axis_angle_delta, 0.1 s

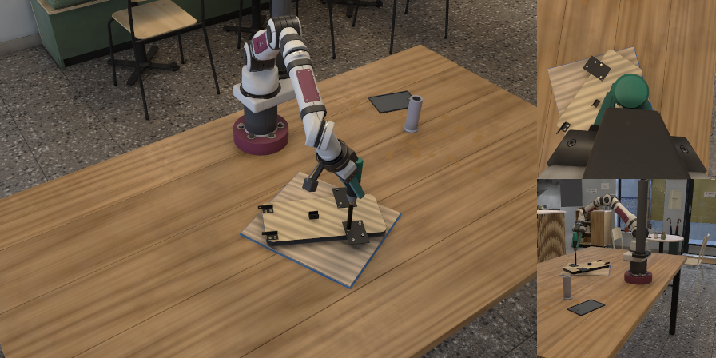R 474 -46 166, -2 49 -87, 100 4 0, 30. Camera 1183 -754 1045, -63 42 -65, 55 83 0

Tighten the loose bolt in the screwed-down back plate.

position: 0.1 -0.1 -0.1; rotation: 0.80 -0.59 -0.06 0.2; gripper: 0.0
